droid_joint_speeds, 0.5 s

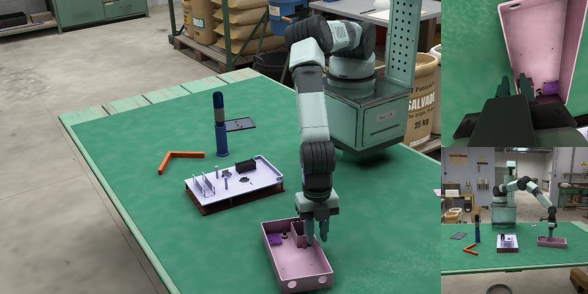R joints -28 69 25 73 -33 46 -8, 439 367 56, 0 0 -100, 94 -34 0, 24. Camera 1069 1182 854, -38 -80 -46, -88 46 -8

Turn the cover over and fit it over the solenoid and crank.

[-0.01, 0.08, -0.03, -0.04, -0.01, -0.05, 0.00, 0.74]
